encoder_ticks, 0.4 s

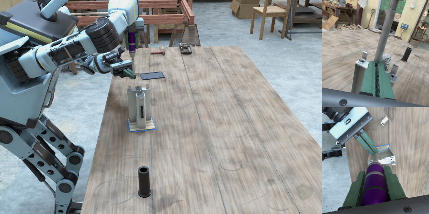R joints 136 11 -82 88 -71 101 -21, 453 6 373, 0 1 -100, 98 18 1, 32. L joints 44 34 -41 132 -146 34 8, 448 15 220, 57 -82 -12, -82 -57 0, 3. Torso joints 418. Base. Camera 533 -1383 831, 3 87 -49, 100 -4 -1
3590,2171,1110,3044,1241,3196,1815,32,2550,2435,1582,3554,383,2435,2144,3,418,0,0,2048

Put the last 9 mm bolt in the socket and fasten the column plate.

3594,2171,1115,3038,1247,3202,1814,0,2549,2432,1584,3555,379,2432,2144,5,418,0,0,2048
